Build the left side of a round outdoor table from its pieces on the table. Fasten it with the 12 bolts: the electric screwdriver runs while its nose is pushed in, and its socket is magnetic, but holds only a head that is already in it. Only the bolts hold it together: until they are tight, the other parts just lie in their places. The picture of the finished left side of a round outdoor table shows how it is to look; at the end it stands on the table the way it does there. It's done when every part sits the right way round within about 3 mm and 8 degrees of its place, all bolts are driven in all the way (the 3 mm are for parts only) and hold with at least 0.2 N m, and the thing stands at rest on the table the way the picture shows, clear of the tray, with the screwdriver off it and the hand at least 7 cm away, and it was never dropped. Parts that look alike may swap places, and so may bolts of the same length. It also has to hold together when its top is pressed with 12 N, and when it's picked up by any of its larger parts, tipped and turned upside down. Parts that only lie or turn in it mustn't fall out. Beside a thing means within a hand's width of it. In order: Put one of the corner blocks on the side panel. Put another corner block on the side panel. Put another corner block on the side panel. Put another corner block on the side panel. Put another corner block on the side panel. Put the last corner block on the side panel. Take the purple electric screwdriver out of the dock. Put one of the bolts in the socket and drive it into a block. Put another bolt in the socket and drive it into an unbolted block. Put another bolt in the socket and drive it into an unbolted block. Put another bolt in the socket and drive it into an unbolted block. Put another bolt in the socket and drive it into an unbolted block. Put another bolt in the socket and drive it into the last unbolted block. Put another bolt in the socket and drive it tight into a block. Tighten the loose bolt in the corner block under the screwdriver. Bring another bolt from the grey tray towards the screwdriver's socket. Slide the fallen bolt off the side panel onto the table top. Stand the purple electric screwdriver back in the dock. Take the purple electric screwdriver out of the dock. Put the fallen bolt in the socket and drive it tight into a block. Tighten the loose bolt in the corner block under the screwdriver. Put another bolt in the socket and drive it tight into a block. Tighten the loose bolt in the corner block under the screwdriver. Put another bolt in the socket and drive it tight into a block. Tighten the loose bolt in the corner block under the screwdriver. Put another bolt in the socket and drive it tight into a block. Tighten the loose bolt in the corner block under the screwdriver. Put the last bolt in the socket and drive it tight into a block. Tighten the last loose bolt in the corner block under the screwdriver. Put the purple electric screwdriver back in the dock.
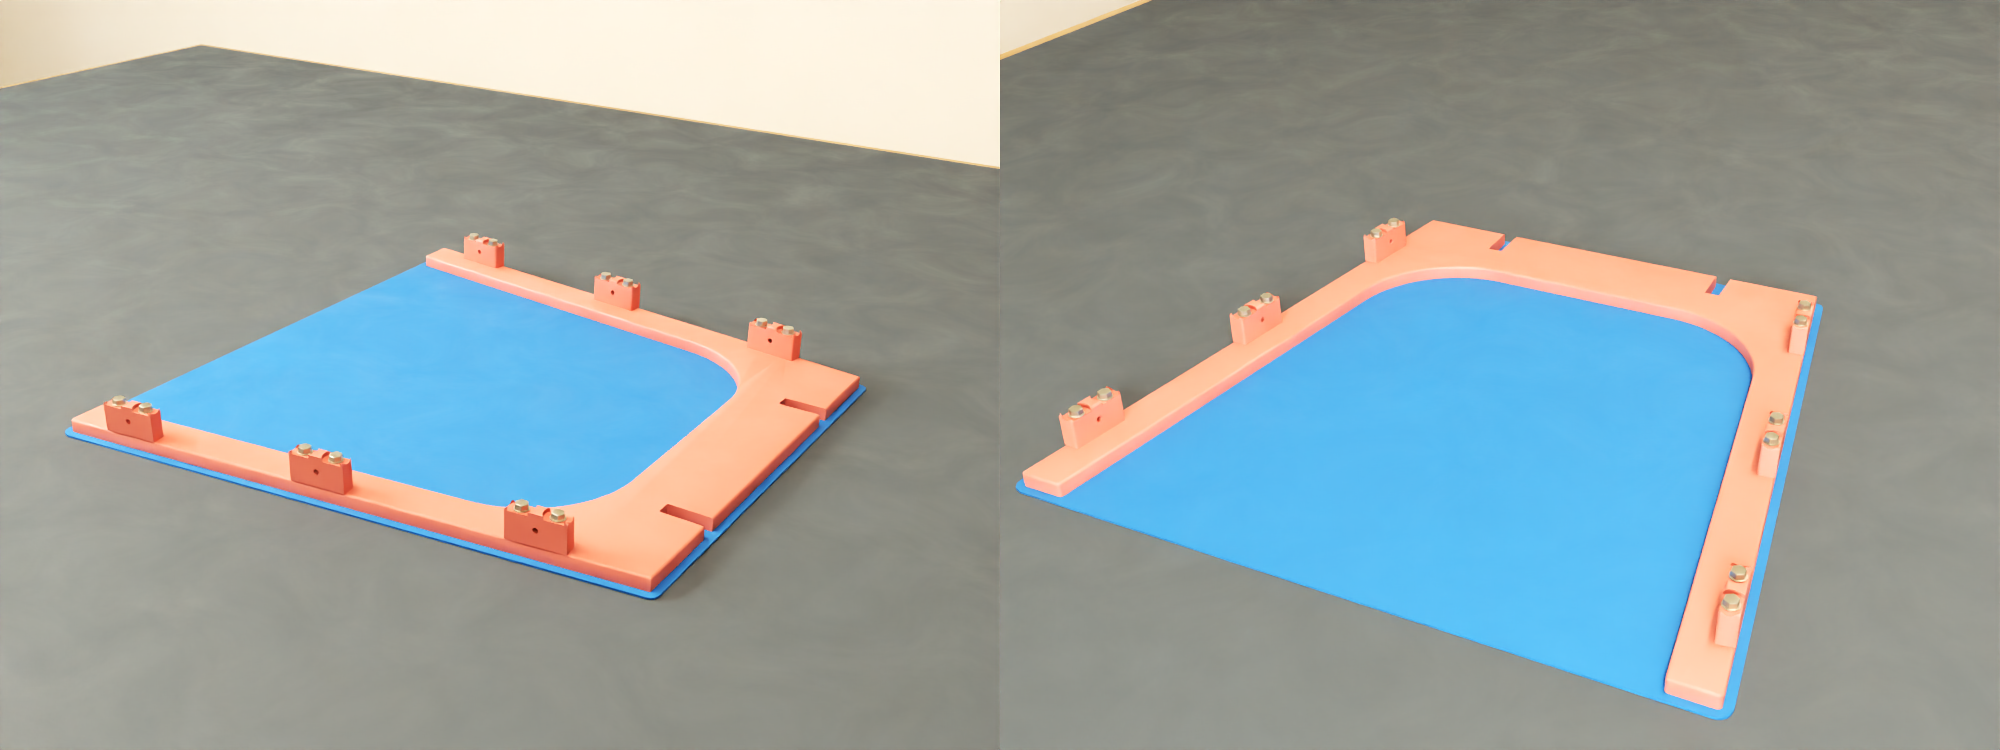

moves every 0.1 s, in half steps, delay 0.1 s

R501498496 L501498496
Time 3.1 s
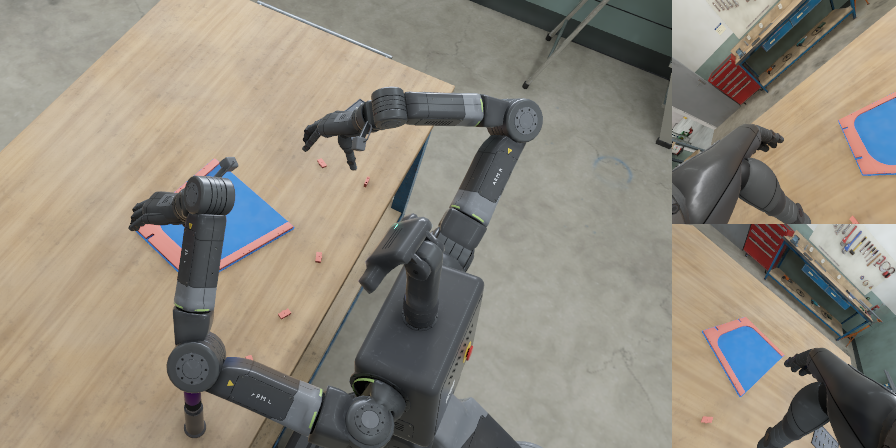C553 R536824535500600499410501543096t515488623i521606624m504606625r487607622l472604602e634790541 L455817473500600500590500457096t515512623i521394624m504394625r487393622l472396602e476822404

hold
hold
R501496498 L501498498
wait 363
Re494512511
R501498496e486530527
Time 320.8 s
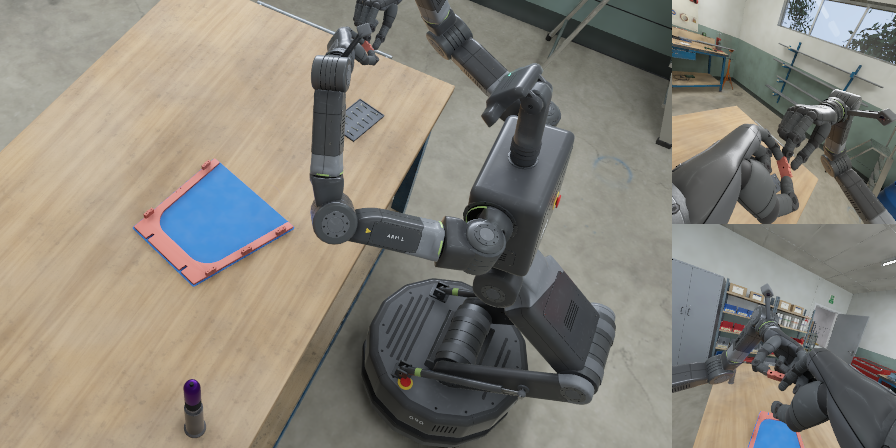C553 R555781584484574435428446456007t515531624i515562626m507544574r490540566l479540560e617824648 L553780578572552546551504414013t517473606i517433607m506455563r490457556l478458551e539822491

B502510500
Ri499501500 Lt501495498 B504521500
B506531500
B508540500
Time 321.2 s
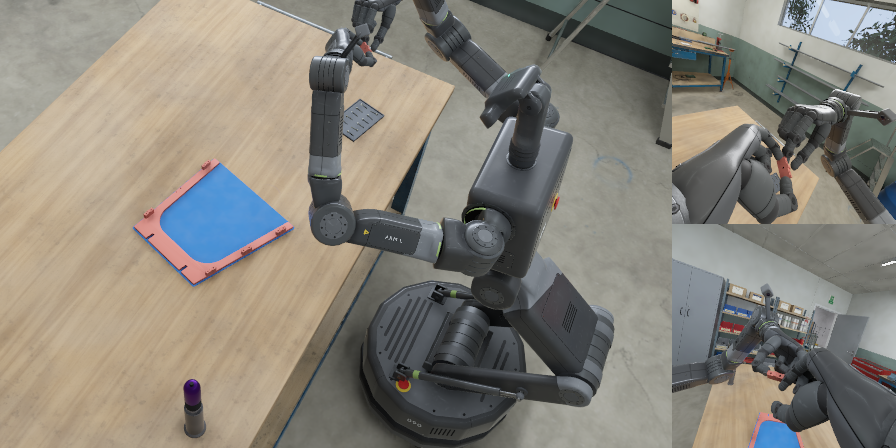C553 R553781582484574435428446456007t515531624i515562626m507544574r490540566l479540560e614824644 L551780575572553545551503414013t516472606i517433607m506455563r490457556l478458551e536822487

Ri499502499 B510548500
B511555500
B512559500
B513563500
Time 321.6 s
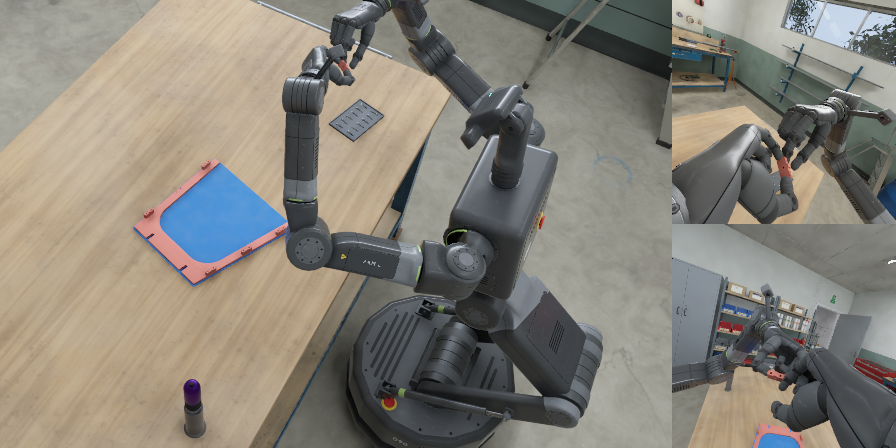C553 R540781564484574435428446456007t515531624i515562625m507544574r490540566l479540560e601824628 L538780558572552546551504414013t517473606i517433607m506455563r490457556l478458551e524822471

Ri499502501 B513564499
Ri499502501 B513564499
B512563500
Ri499502501 B512560500
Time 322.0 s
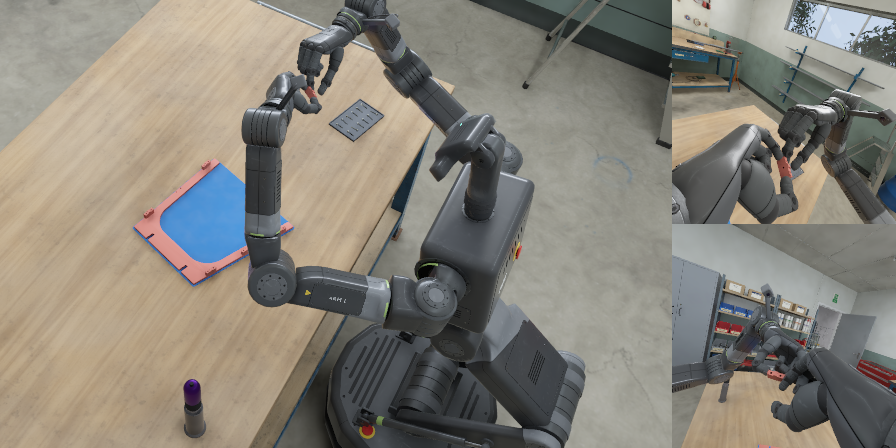C553 R522781542484575435428446456007t515531624i515563625m507544574r490540566l479540560e584824605 L520780535572552545551504414013t517473606i517433607m506455563r490457556l478458551e506822449

B511554500
B510548500
B508540500
L506498505499502502500 B506531500
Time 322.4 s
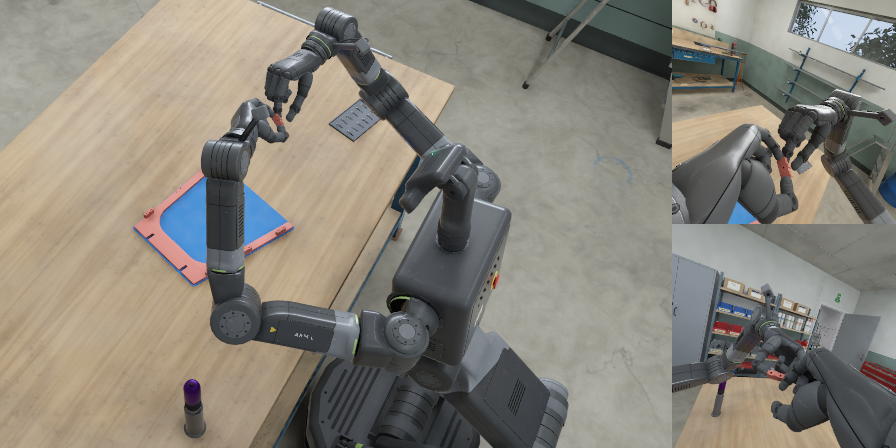C553 R508781523484575435428446456008t515531624i515563626m507544574r490540566l479540560e569824586 L506780517572552546551504414013t517473606i517433607m506455563r490457556l478458551e491822429

B504522500
B503512500
hold
hold
